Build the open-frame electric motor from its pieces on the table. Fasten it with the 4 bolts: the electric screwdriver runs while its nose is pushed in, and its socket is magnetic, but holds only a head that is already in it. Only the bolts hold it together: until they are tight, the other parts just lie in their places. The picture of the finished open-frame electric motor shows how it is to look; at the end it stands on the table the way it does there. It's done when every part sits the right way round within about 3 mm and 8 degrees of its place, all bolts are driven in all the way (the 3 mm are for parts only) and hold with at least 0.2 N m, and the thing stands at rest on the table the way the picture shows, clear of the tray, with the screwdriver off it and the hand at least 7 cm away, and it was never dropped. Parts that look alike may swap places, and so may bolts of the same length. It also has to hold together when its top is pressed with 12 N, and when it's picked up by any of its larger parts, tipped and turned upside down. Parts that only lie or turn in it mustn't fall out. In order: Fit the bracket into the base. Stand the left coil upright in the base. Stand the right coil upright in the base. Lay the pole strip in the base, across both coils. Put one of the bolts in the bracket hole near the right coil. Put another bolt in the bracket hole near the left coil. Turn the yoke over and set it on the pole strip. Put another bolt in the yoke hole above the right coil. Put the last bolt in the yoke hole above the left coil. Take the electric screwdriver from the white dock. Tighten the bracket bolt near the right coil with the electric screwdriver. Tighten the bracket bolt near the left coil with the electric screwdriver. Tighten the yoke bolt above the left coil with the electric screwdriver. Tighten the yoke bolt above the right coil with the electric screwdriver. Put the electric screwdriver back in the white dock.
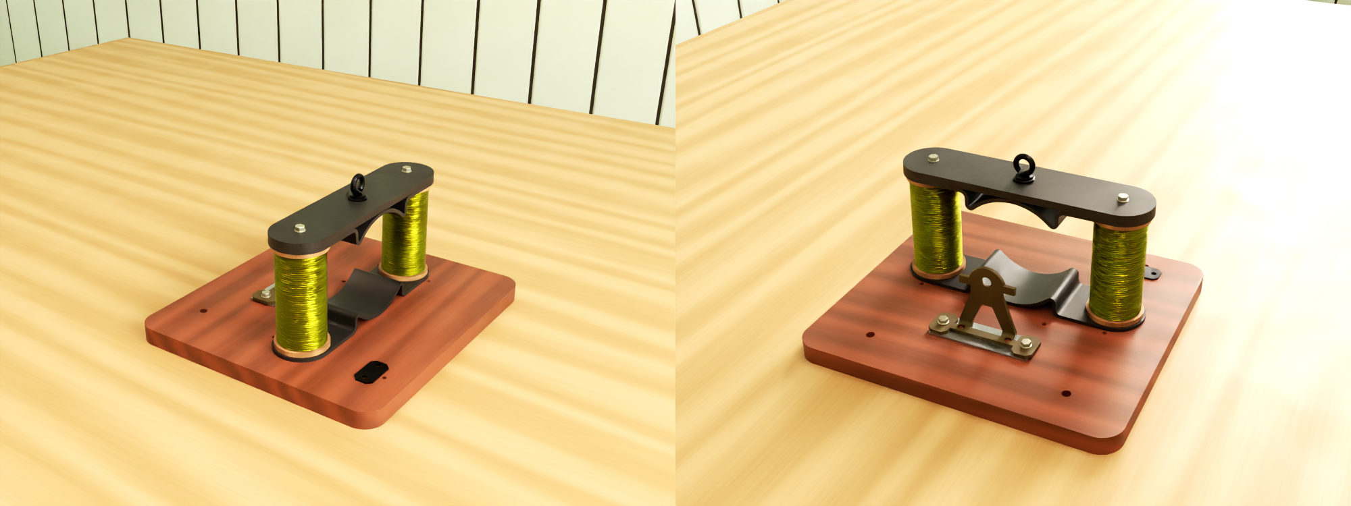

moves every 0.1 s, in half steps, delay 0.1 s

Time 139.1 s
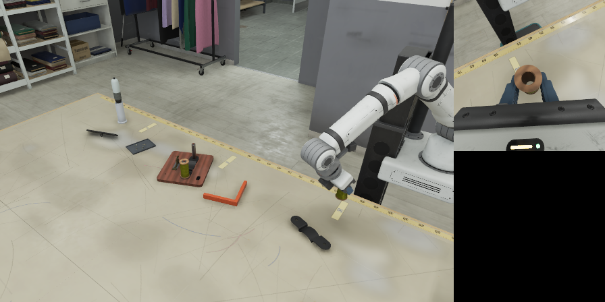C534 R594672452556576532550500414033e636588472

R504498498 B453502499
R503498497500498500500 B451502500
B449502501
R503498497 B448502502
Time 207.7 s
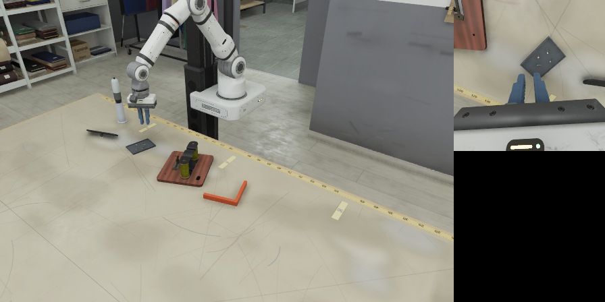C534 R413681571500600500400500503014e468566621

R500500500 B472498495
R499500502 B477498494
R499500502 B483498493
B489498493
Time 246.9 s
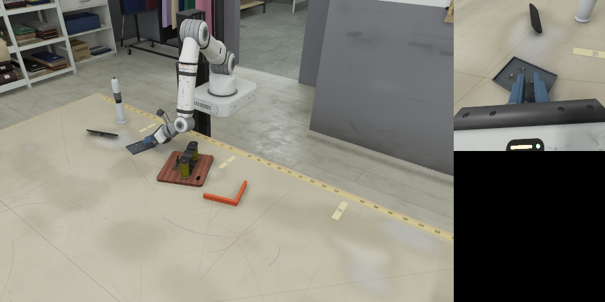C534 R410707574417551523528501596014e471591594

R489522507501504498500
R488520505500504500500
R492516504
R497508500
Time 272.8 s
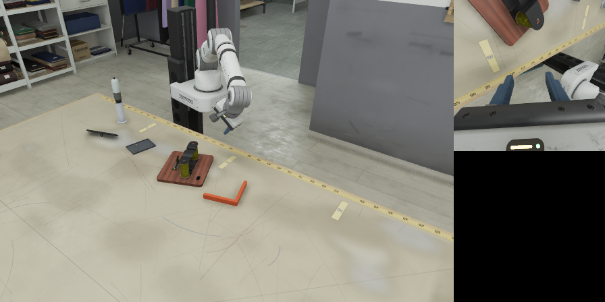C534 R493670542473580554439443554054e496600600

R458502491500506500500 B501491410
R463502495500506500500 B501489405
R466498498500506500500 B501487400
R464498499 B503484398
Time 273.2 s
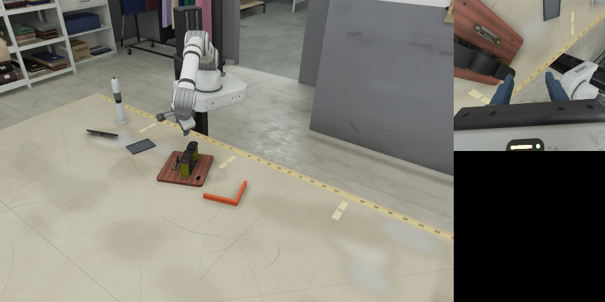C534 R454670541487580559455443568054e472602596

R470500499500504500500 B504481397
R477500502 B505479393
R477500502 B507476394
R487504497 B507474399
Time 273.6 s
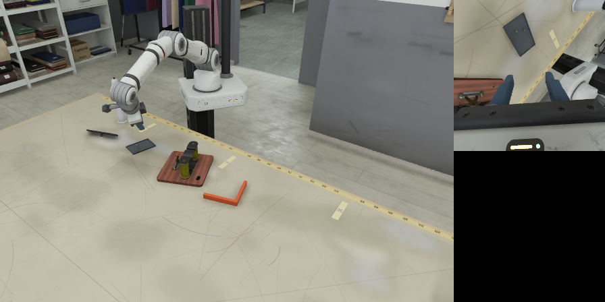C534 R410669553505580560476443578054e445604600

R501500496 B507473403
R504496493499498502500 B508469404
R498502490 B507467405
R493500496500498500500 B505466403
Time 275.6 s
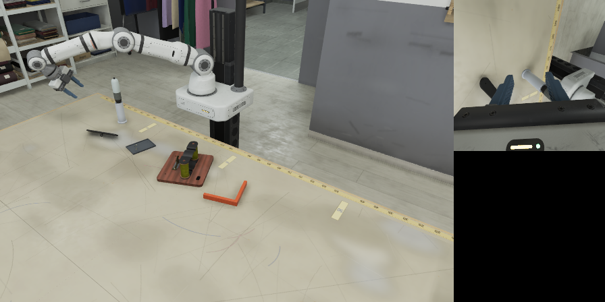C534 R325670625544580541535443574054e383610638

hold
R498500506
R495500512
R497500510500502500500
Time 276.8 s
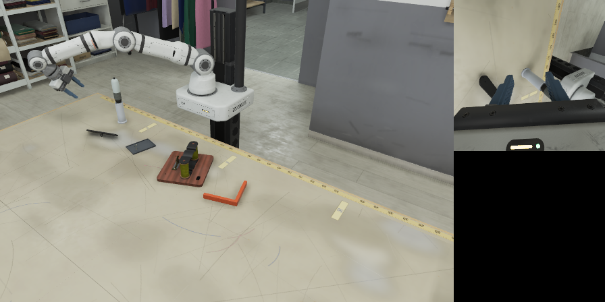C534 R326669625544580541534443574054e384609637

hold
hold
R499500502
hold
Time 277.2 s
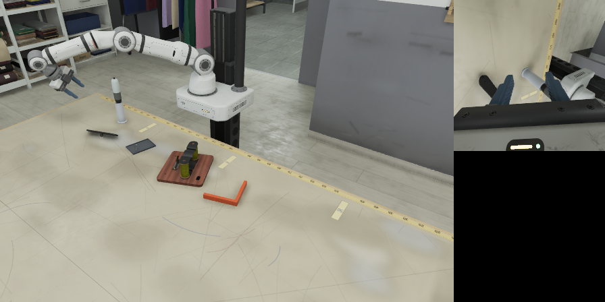C534 R326669625544580541534443574054e385610637

hold
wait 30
R503502497
R509508489502498501500
R518518476506494502492
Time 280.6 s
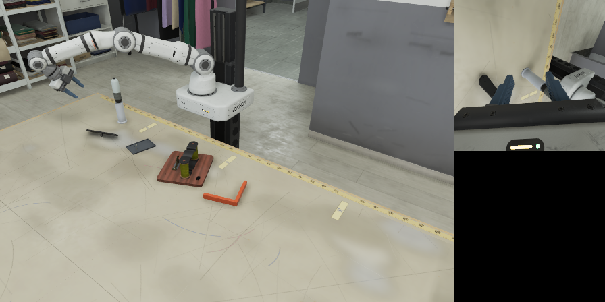C534 R326670625544580541534443574054e385610637

R531534456510490503500
R542548439512486505478
R550556430513482506500
R553558427515482504476
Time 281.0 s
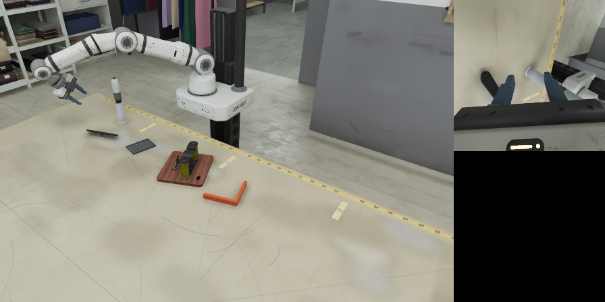C534 R332676617539578549531439573045e388608630

R554560425516482506500
R554562425516484506491
R554558428513484506500
R549554434512484505500
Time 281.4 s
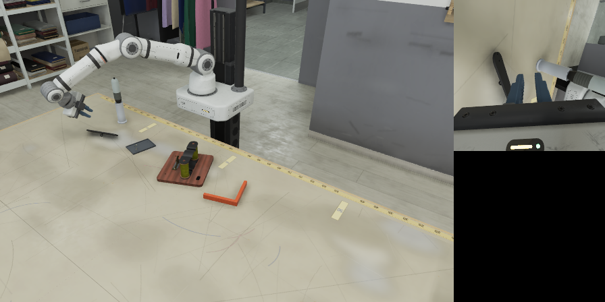C534 R344689601529573562524432569018e395612617

R539548446510486503500
R526544462507490504500
R512532482
R504518495
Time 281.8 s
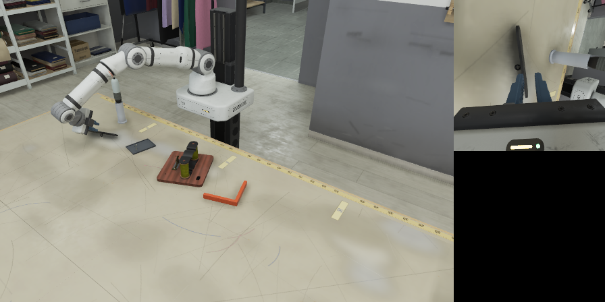C534 R352700590520568570519427566018e400620607

R502508501500500500500
hold
R500500500
hold
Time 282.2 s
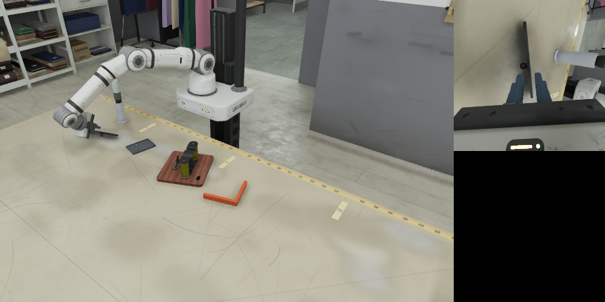C534 R353702589519568571519427565018e401622606

hold
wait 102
R501506506
R503514515
R504522527
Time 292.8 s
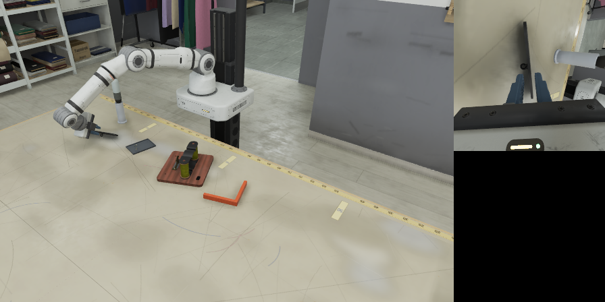C534 R353703590519568571519427565018e400622606

R505528532501500498500
R503524528
R502516517
R501506508
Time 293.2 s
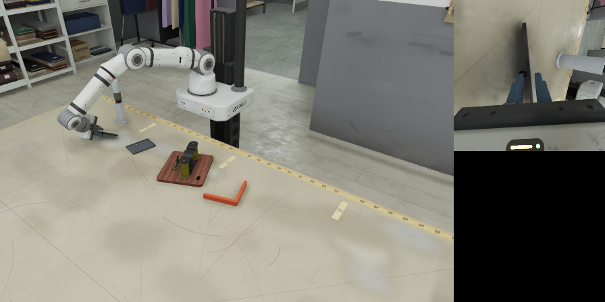C534 R353708595520568571519426565018e399621608

hold
hold
R501498498500500500482
hold
hold
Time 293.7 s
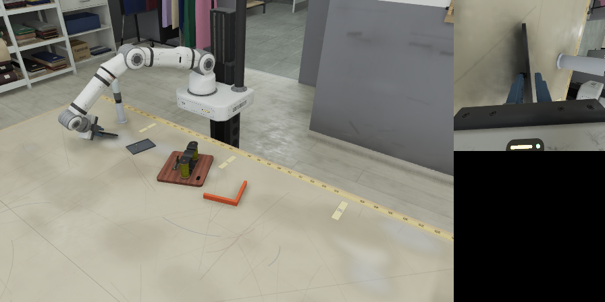C534 R353709596520568571519426565018e399620608

hold
hold
hold
hold
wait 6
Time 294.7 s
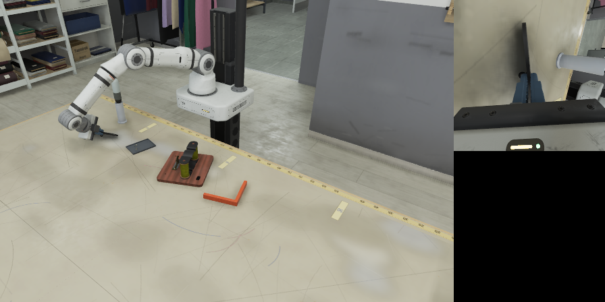C534 R353709596520568571519426565004e399620608

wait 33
R499494502500500503500
R499488502500502503500
R500478500500514510500
R501470498500526518500
R501464498503540528500
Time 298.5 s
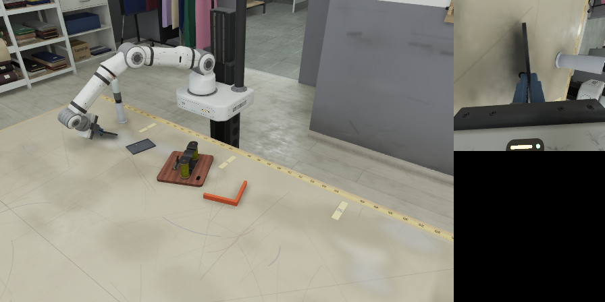C534 R353707596520568570524427564004e399618609

R503464500505550535500
R500466500505558538500
R502470501505560538500
R502470501506560536500
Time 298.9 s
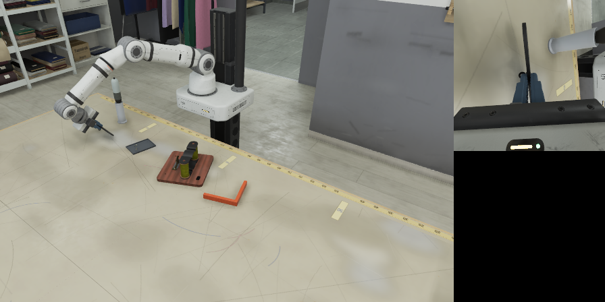C534 R353700596526573563560436548004e399612612

R502470501508562535500
R500472503509564533500
R500476503511564530500
R499480502513564529500
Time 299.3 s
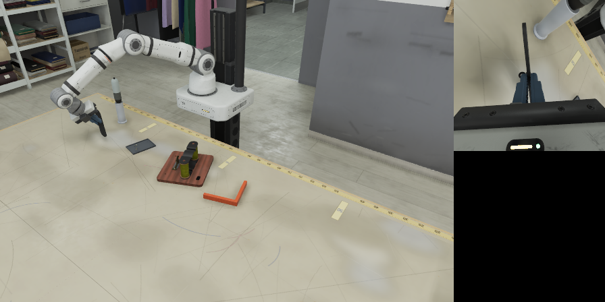C534 R353694596533578553588455511004e398606617

R499482502512564526500
R499484502514564524500
R502484501515564523500
R502488501518566520500
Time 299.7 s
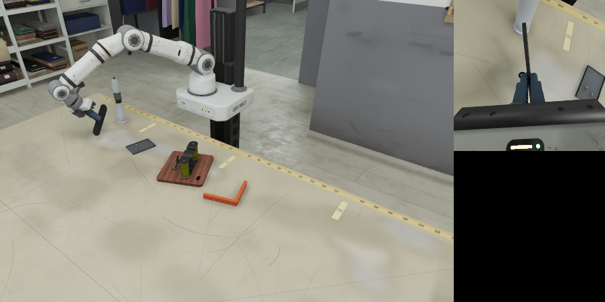C534 R353691596540581542590474465004e397603621

R502490501519566518500
R499494502520566517500
R499494502521566515500
R499498502523566513500
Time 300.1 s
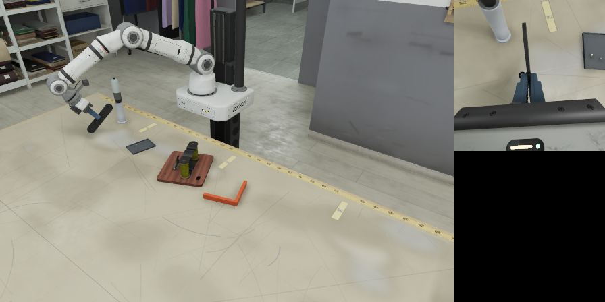C534 R353689597547583532565492424004e396601625

R499500502522566511500
R500502503525568508500
R500504503525568505500
R499506502526566503500
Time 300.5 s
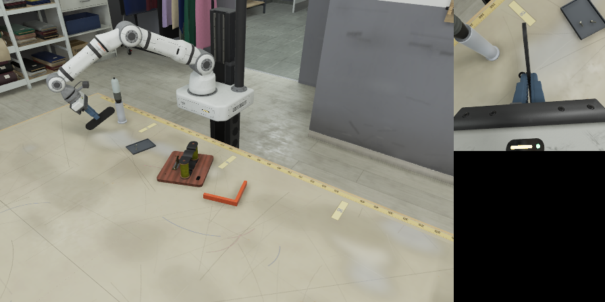C534 R353689597553582521522511403004e394601628

R499508502527564502500
R500510500528564500500
R502512501530564499500
R502514501532564495500
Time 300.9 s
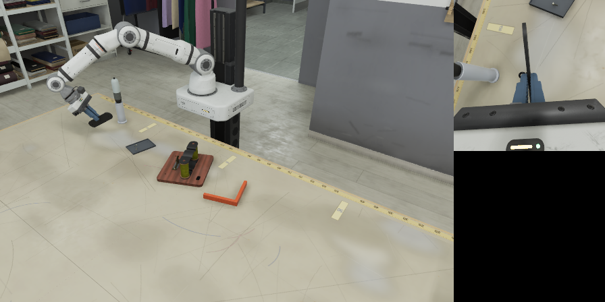C534 R353691597559580510475530408004e391602631

R502516501532564493500
R499520502533562491500
R500522503534562490500
R500524500534560487500
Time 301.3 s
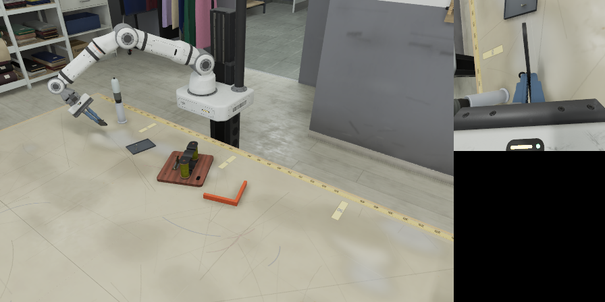C534 R353695598564576499440550438004e388605634

R500526500534560487500
R500528500535560485500
R501530498535556482500
R500530500531548484500
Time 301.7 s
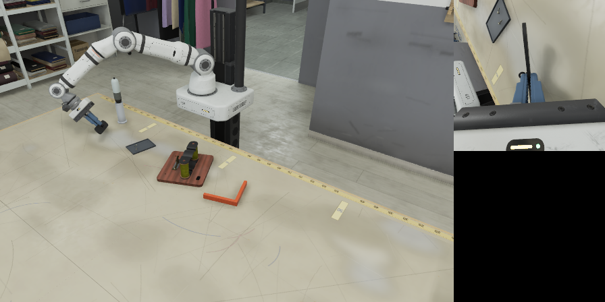C534 R353701598569572489428567484004e385610636

R500528500524538486500
R500522500515524491500
R500518500508512496500
R500512500
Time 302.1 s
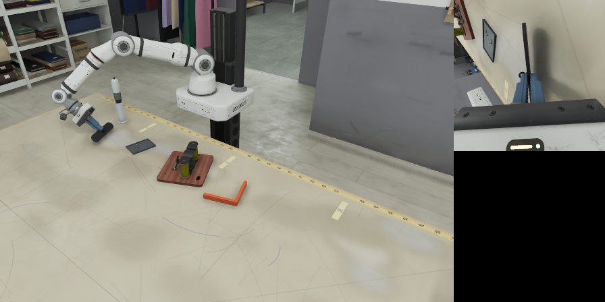C534 R353707598571568481434574516004e382615638

R500506500
R499502502
R500502500500500500514
R500502500500500500508
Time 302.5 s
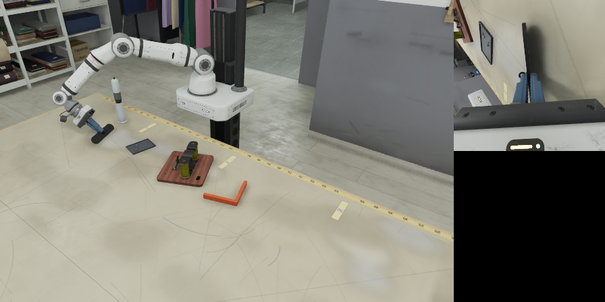C534 R353709597571567481435574518004e382616637

hold
hold
hold
hold
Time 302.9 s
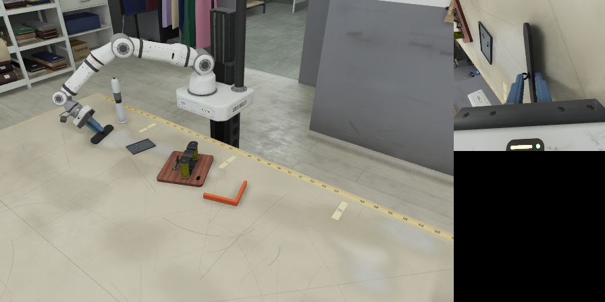C534 R353709597571567481435574518019e382617637

hold
hold
hold
hold
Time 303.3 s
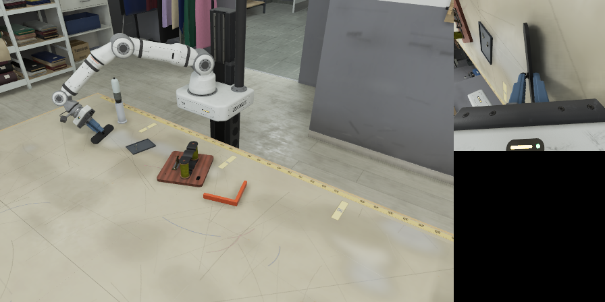C534 R353709597571567481435574518013e382617637

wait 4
R502498501500500500504
R502496501
R503494500502500501513
R504492498
R507492498500500503509
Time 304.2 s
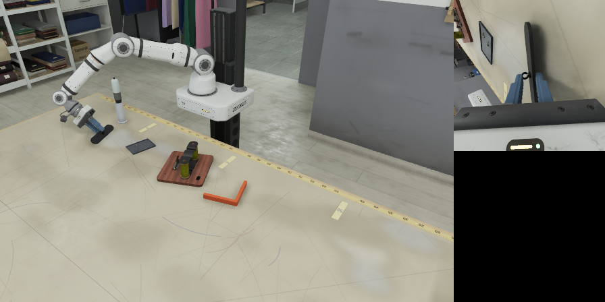C534 R353708598571568481435574518025e382616637

R507492498
R507490498500500503508
R507488495
R505490497500502503507
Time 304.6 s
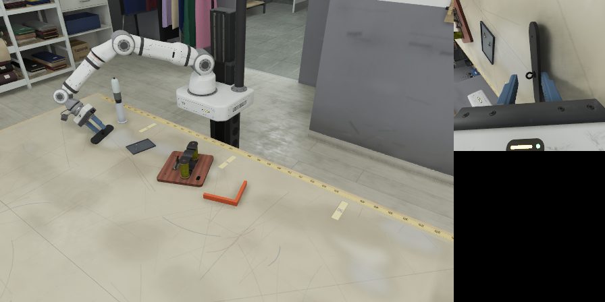C534 R355707597570569481434572519043e383613637

R505494497501502506500
R504498498503500513500
R503504500508500522500
R499510502510500532500
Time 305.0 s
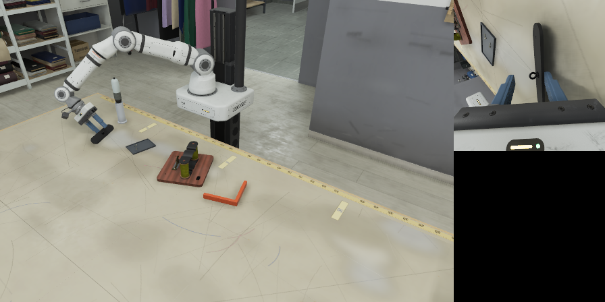C534 R356706596566573481430569520050e385608637

R496514502509500536500
R496514502511500537505
R497516500511500537500
R497514500511500537500
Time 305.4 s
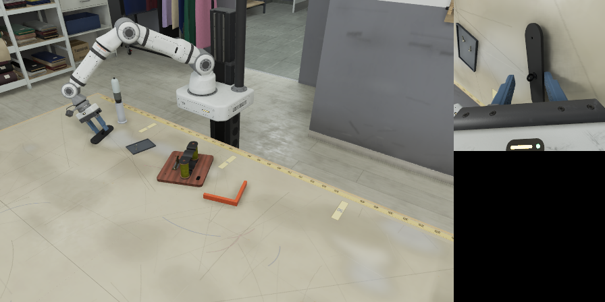C534 R355709597547587487416549524050e392598635

R499512502511500537500
R497512500511500537497
R496512502511500537500
R493512502510500534500
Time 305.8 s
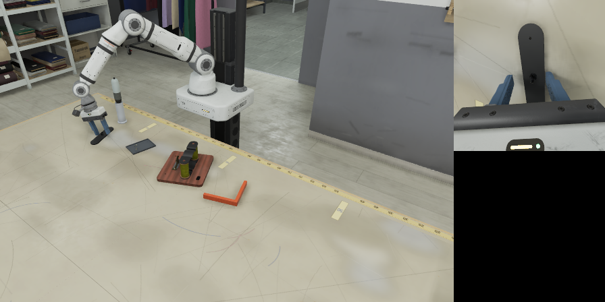C534 R354711597521597493406522526055e399589633

R493508502510500529500
R494506501506500521500
hold
hold
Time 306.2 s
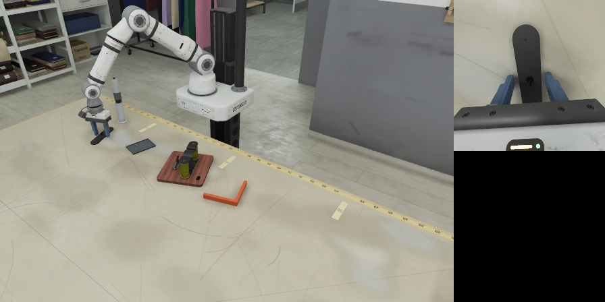C534 R353714597501600499404501527052e404585631

hold
hold
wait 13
R502502501502500501500
hold
